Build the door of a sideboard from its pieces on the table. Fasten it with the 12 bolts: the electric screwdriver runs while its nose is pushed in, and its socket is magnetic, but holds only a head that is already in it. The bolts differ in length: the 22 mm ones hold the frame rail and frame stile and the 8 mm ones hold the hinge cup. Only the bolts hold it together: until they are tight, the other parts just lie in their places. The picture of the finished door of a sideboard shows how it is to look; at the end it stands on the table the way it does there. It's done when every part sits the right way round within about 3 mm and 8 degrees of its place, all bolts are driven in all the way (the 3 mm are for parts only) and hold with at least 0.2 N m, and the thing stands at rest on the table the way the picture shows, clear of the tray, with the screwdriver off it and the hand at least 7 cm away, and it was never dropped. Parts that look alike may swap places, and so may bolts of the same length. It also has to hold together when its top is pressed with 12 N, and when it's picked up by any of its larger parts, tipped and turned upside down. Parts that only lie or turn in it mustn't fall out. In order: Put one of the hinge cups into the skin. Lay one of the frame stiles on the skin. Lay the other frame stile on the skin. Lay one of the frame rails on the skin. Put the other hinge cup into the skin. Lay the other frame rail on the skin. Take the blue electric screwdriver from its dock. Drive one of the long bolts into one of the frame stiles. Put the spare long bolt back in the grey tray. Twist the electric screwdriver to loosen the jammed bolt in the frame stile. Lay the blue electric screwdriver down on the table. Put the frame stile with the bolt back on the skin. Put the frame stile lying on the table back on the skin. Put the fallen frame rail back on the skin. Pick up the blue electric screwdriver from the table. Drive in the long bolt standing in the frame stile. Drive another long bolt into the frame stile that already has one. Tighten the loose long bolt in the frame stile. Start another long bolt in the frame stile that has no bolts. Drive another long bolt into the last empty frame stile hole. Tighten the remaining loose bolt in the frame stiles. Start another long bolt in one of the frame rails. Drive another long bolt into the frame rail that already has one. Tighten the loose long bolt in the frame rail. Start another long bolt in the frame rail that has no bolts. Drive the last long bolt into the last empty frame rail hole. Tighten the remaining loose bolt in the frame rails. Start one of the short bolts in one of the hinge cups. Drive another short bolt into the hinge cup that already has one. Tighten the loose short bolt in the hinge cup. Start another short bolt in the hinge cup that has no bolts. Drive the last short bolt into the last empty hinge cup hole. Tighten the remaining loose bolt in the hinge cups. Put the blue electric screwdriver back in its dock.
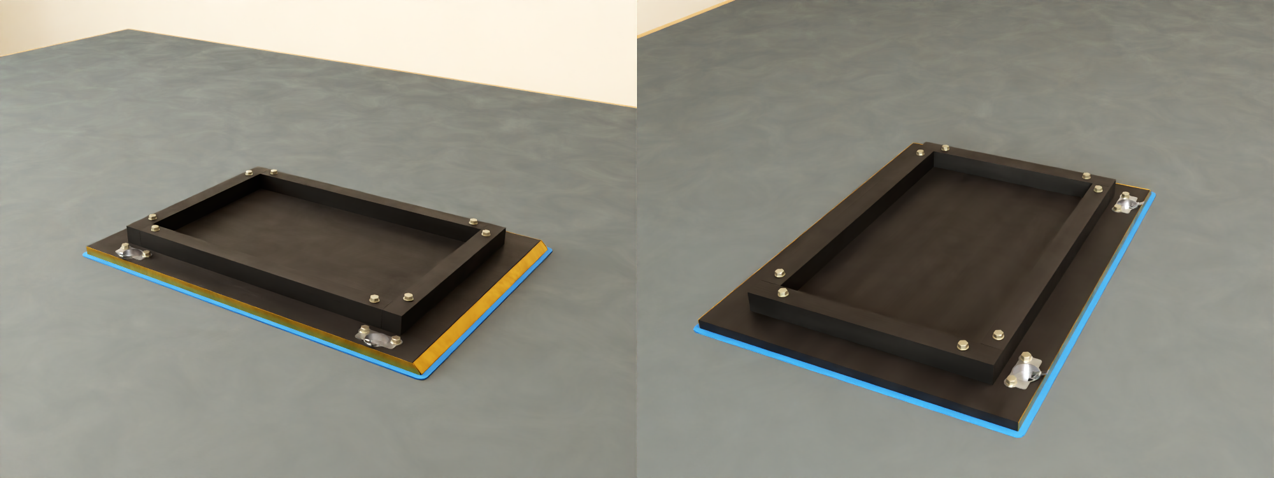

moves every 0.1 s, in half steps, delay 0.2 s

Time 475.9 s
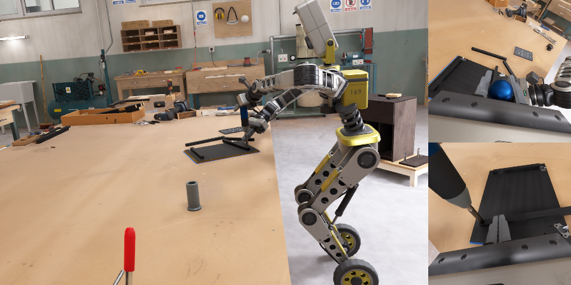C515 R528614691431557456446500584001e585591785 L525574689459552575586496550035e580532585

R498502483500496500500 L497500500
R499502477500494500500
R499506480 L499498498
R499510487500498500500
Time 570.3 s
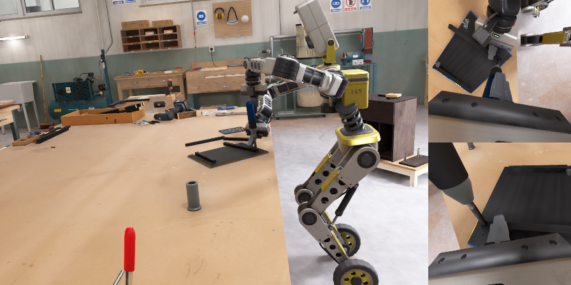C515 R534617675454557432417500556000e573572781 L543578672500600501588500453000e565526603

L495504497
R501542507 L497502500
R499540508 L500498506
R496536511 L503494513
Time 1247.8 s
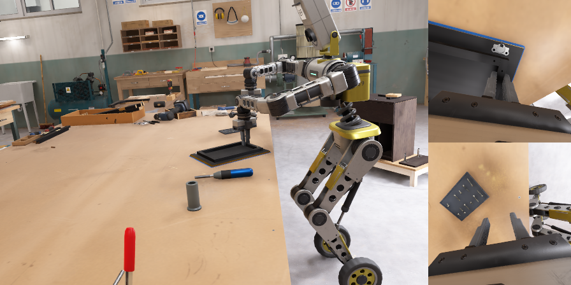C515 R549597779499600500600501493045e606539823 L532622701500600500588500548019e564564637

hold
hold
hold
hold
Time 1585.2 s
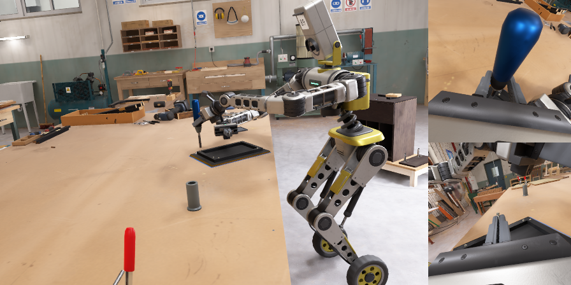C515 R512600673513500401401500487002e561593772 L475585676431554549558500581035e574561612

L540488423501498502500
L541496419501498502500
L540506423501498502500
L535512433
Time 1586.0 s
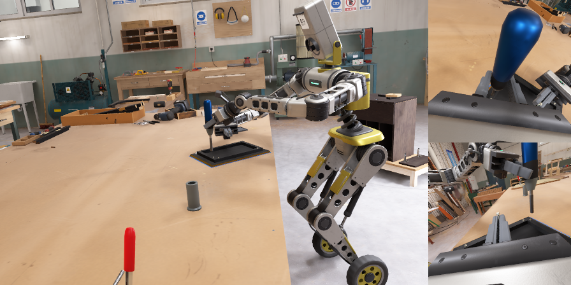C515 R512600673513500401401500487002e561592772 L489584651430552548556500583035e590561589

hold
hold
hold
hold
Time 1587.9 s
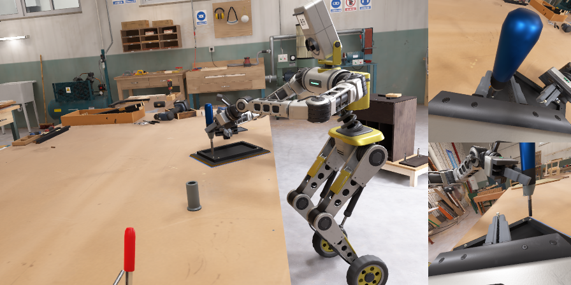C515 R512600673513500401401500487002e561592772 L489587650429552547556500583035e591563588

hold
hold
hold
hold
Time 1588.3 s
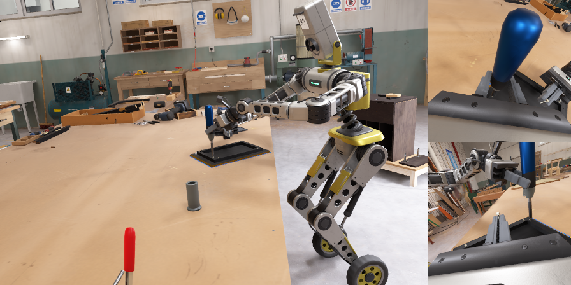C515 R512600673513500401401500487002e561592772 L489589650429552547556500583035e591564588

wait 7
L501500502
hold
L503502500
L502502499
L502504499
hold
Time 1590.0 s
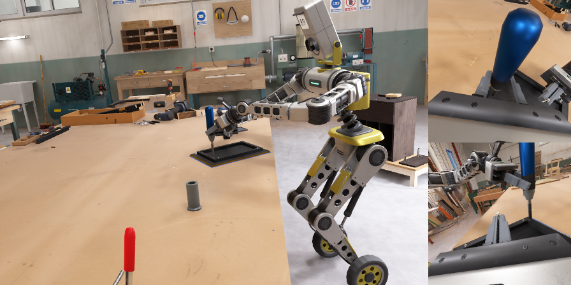C515 R512600673513500401401500487002e561592772 L490590650429552547556500583035e591564588

L501508502
L501506502
L500508500500500497500
L500510500
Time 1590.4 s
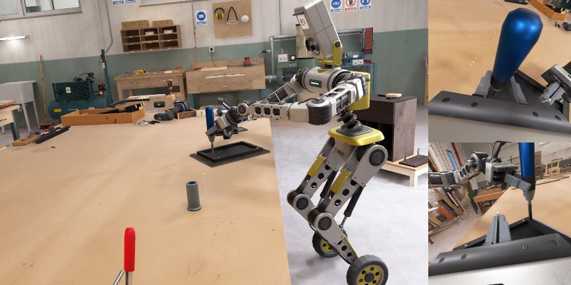C515 R512600673513500401401500487002e561592772 L490591650429552547556500583035e591565588

hold
L501510502
L501510502
hold
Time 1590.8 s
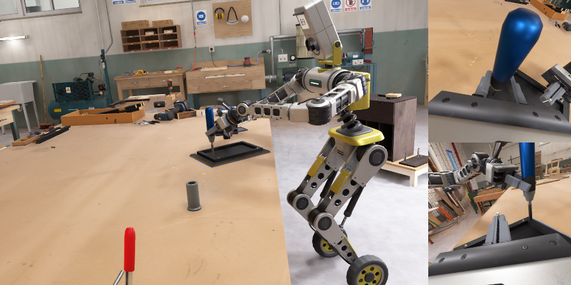C515 R512600673513500401401500487002e561592772 L490591650429552547555500583035e591565588

L501510502
hold
hold
L500510500
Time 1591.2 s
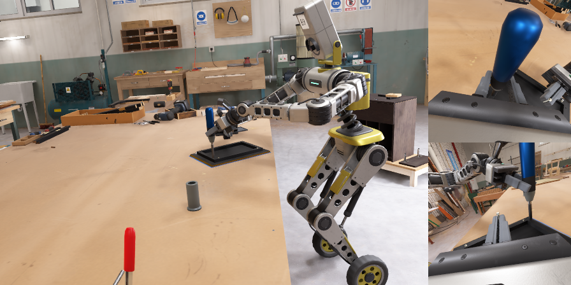C515 R512600673513500401401500487002e561592772 L490591650429552547555500583035e591565588

hold
hold
L501510502
hold
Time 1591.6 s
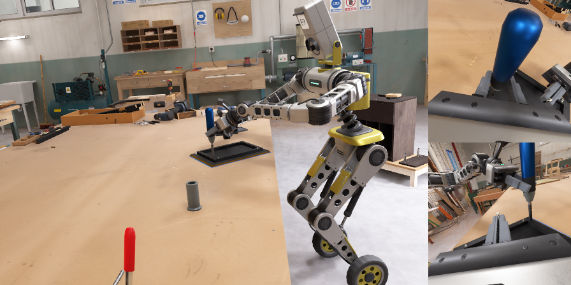C515 R512600673513500401401500487002e561592772 L490591650429552547555500583035e591565588

hold
L501512502
hold
hold
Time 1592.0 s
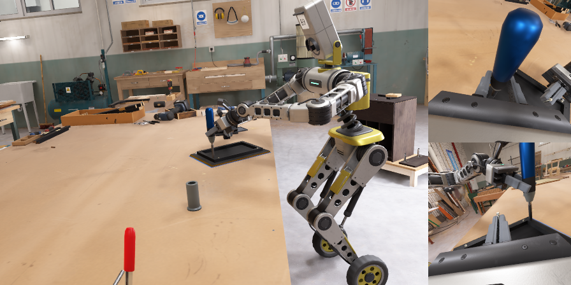C515 R512600673513500401401500487002e561592772 L490592650429552547555500583035e591565588

L500510500499500496500
hold
L500512500
hold
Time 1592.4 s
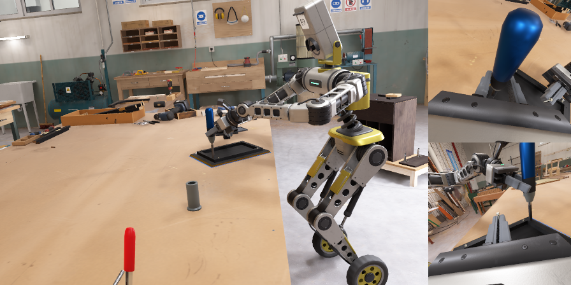C515 R512600673513500401401500487002e561592772 L490592650429552547555500583035e591565588

hold
hold
hold
hold
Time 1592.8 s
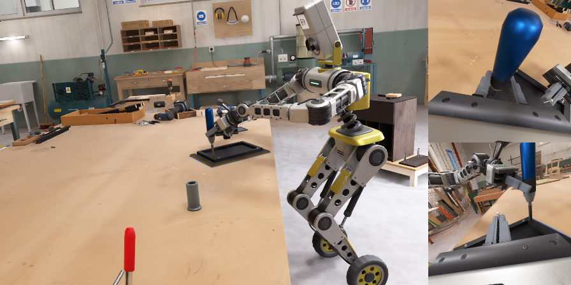C515 R512600673513500401401500487002e561592772 L490592650429552547554500584035e591565588

hold
L502512499
hold
hold
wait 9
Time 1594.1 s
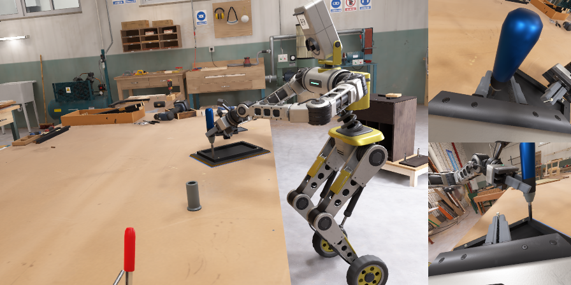C515 R512600673513500401401500487002e561592772 L490592650429552547555500583035e591565588

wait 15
L502510499
L503506500
L503498500
L503492500
L502488499
L503484500
hold
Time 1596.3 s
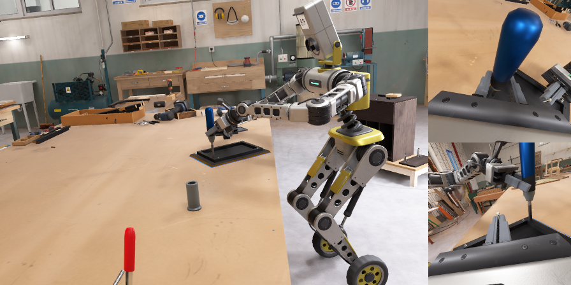C515 R512600673513500401401500487002e561592772 L490591650429552547555500583035e591565588

hold
L502490499
hold
hold
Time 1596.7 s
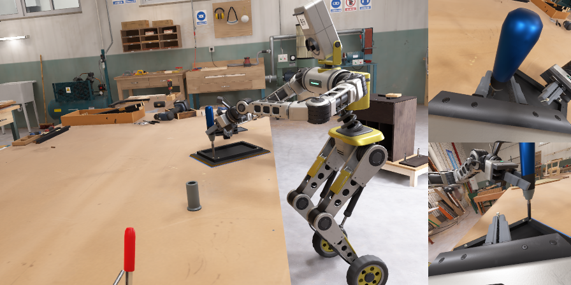C515 R512600673513500401401500487002e561592772 L490590650430554547555500583035e591564588

hold
L500498500
hold
hold
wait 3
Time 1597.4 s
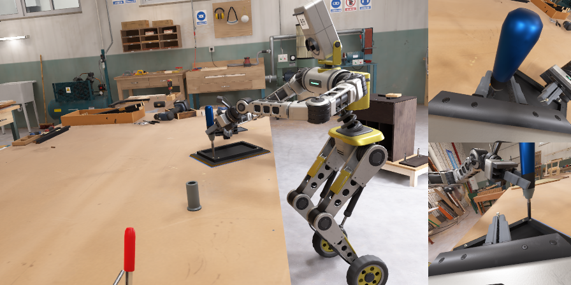C515 R512600673513500401401500487002e561592772 L490589650430554547555500583035e591563588

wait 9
L500492500
L500484500
L504470505
L509458511500496500500
L518450521500490500500e499468496
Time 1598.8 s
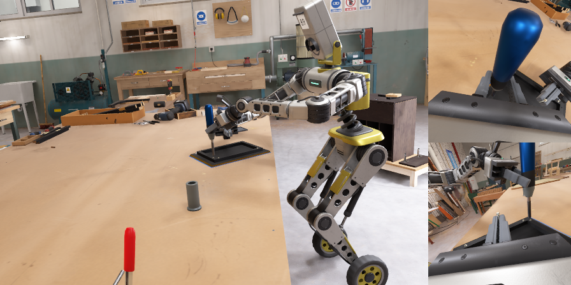C515 R512600673513500401401500487002e561592772 L490587650430554547555500583035e591563588

L530448535498486501500
L538446547500482503500
L544446554501478502500
L547446560503478500500
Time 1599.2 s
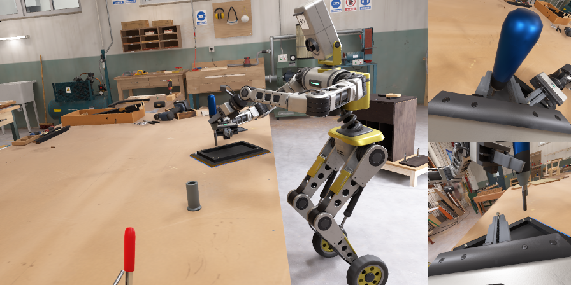C515 R512600673513500401401500487002e561593772 L495577655426554541549501587035e590557587

L548446562501478502500
L545452559501478502500
L542458554501478502500
L534472542501482502500
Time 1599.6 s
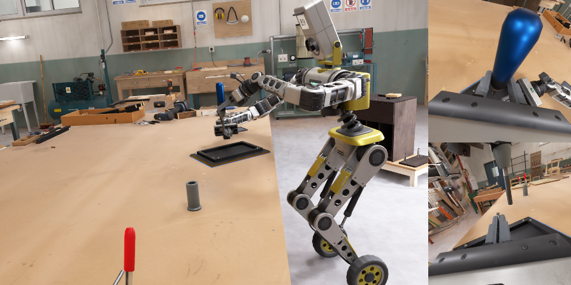C515 R512600673513500401401500487002e561593772 L504566668420553528534500594034e586553591

L525486529501488502500
L513498515
L505506506
L501506502
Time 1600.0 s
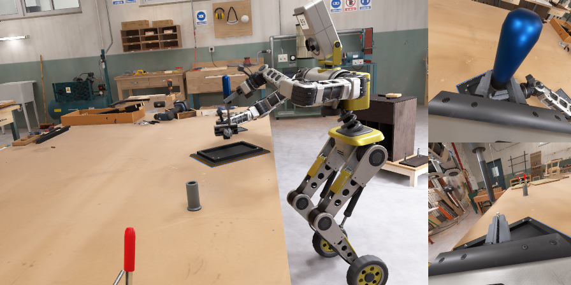C515 R512600673513500401401500487002e561593772 L511562676417552519522500597035e581549599

hold
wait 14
L502500499
L500504497e502494499
L498508494
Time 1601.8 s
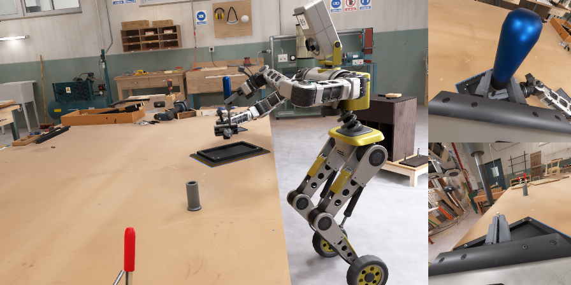C515 R512600673513500401401500487002e561593772 L511563676417552519523500597035e581549599

L496512493
L493518492
L495516494
R500498500 L497514497
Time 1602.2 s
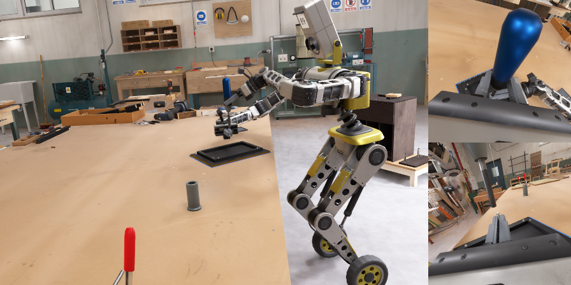C515 R512600673513500401401500487002e561592772 L511564675417552519522500597035e581549598

L500510500
L501508502
L501508502
L502508499
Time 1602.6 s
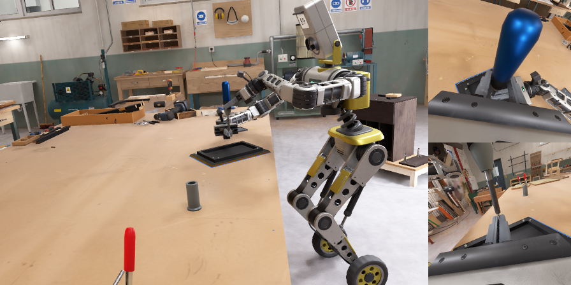C515 R512600673513500401401500487002e561592772 L510568674417552519523500597035e581552598

L502508499
L500510497
R500494500497500500507 L502510499
L500508500500500497500
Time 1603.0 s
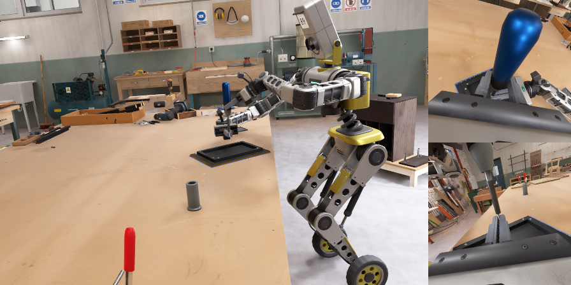C515 R512601673513501401401500487003e561592772 L510569674416551520523500597035e582552597

L500508500
L502508499
L502508499
R502494499
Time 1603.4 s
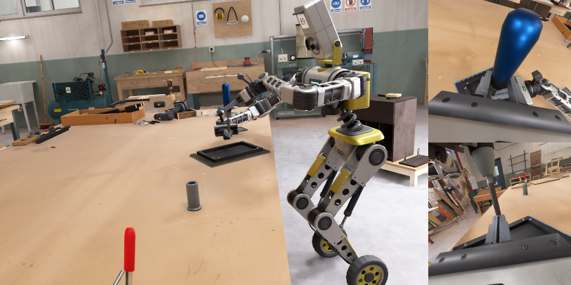C515 R512601673513500401401500487003e561592772 L510570674417552520523499597035e582553597

R502496499500500500500
R502494499
L501500502
L501498502500500500500
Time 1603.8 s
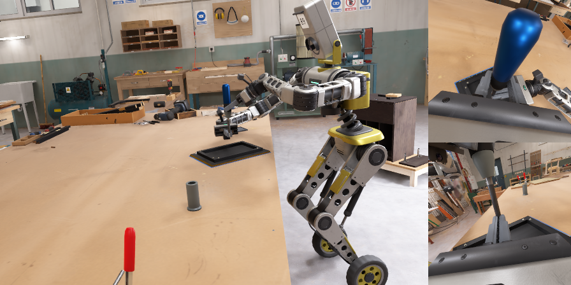C515 R512601673513501401401500487003e561592772 L510571674417552519522499597035e582553597

L501498502
L500498500
R500498500497500500507 L500500500500500500500
R500498500
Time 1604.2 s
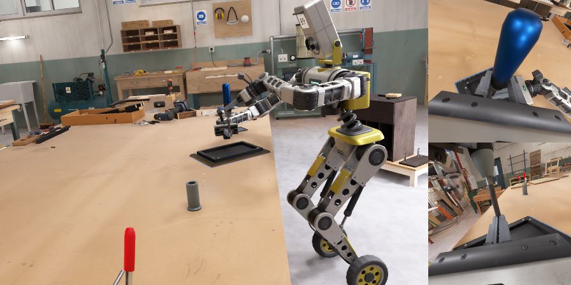C515 R512600673513501401401500487002e561592772 L510570674417552520522499597035e582553597

R502498499500500500490
R502498499500500500500
hold
hold
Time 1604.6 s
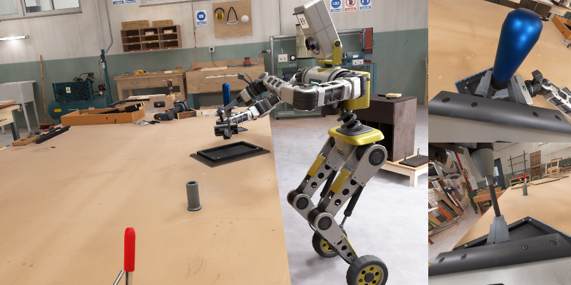C515 R512600673513500401401500487000e561592772 L510570674417552520523499597035e582553597

hold
hold
hold
hold
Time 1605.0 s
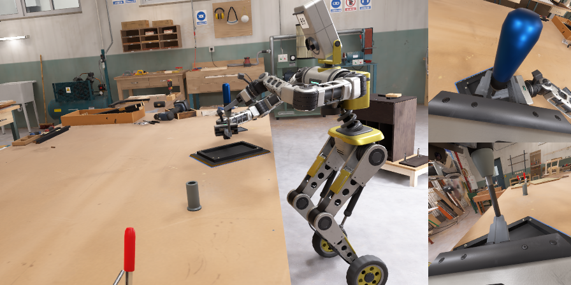C515 R512600673513501401401500487000e561592772 L510570674417552520522499597035e582553597

hold
hold
hold
hold
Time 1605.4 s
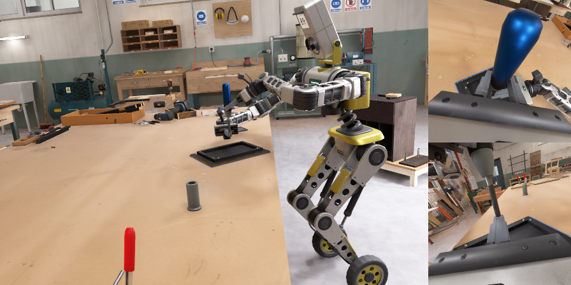C515 R512600673513500401401500487000e561592772 L510570674417552520522499597035e582553597

hold
R500498500500500500514
hold
hold
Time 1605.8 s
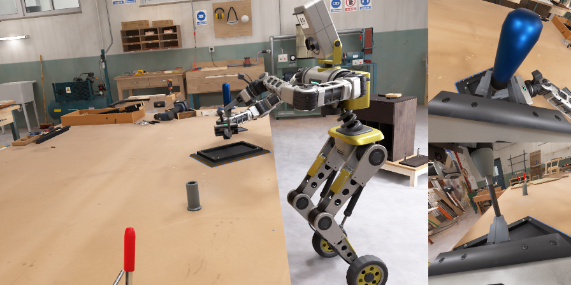C515 R512600673513501401401500487000e561592772 L510570674417552520523499597035e582553597

L500492500
L500490500
L500490500
hold
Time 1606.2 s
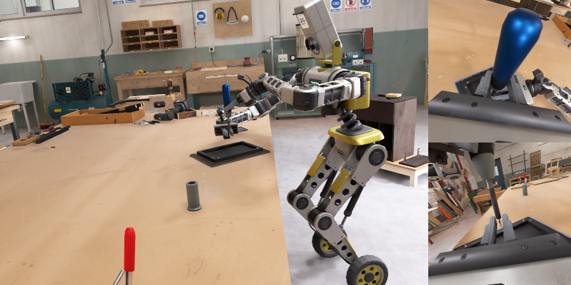C515 R512600673513500401401500487014e561592772 L510570674417552519522499597035e582553597

hold
hold
hold
hold
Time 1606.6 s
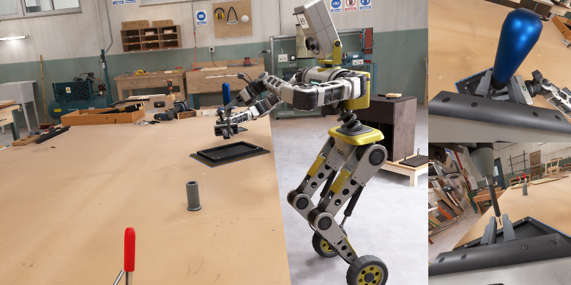C515 R512600673513500401401500487014e561592772 L510570674417552519522499597035e582553597

hold
hold
hold
hold
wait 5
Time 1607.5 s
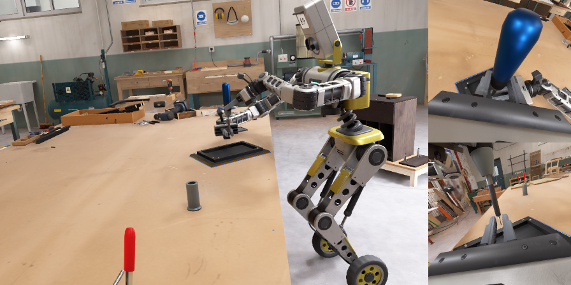C515 R512600673513500401401500487014e561592772 L510569674417552520523499597035e582553597

hold
R500500506
R499500514 L500494500
R499500530502500496500 L504492505500504500500
R500502545506500489503 L507490515500510500500
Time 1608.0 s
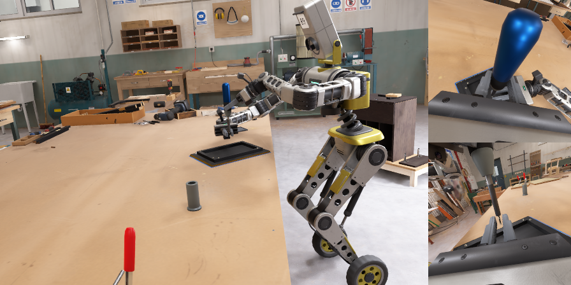C515 R512600673513501401401500487014e561592772 L510570674417552520522499597035e582553597

R498504562516502476500 L516498534499526498500
R499506572527504461500 L524508556496544495500
R503508577535506449497 L534520573497560497500
R506510580540510442500 L541526587500570497500
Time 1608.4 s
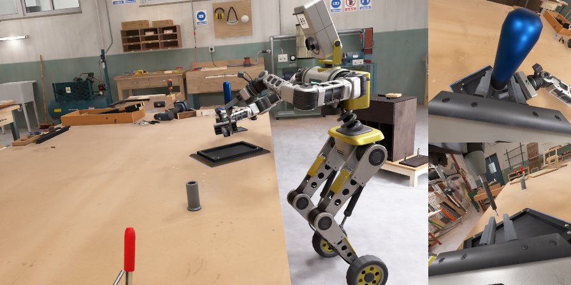C515 R512601684512507401402514489017e563589779 L512569679421553530536500593035e582552597

R505512583543516439500 L542530588502574499500e495508507
R505512585544520441500 L542530585503572503500
R505514585542524442500 L535530568505556506500
R507512584542526442500 L526532546507538505500
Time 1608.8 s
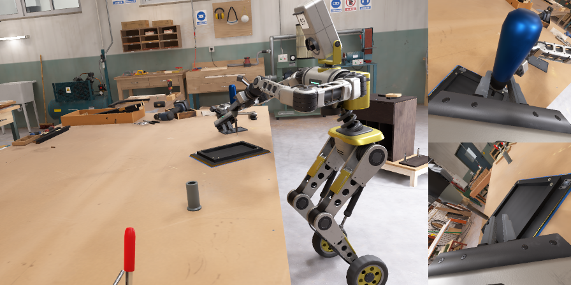C515 R513603699511528405413550504014e565577793 L519574695443555560572499569035e582554597

R507512584541532443503e516446534 L515528524504522502500
R507510584541536446500 L507520508
R507510584541540449497 L501510502
R507510584542542451500 L500504500
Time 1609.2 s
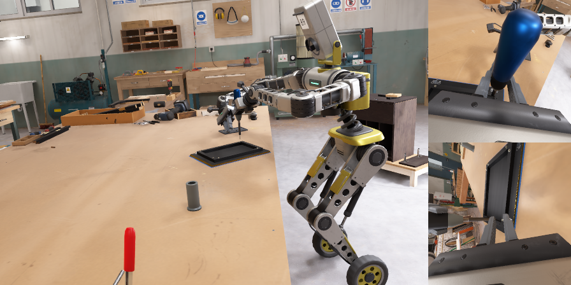C515 R514606720510555417450575543017e569566802 L525581705463552577590500543035e580560600

R508510586542546453500
R507510587541550459500
R507510587541552462500
R507508587541554465500
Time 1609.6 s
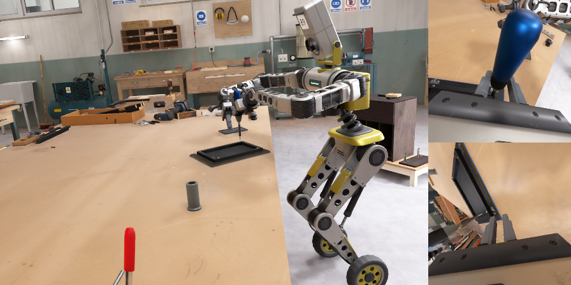C515 R515608738508575434495567574014e574558807 L524583705463552577590500543035e580561601

R504508587539558469503
R502506588539560472500
R502506588537562476497
R502506585537564481500
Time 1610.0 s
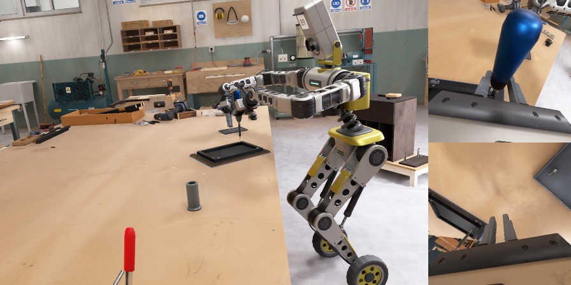C515 R516610757505589456541539582017e578554811 L525583705463552577590500543035e580561601

R504506587538566486500
R502502588538566489500
R501506584533562492500
R502512575529554496500
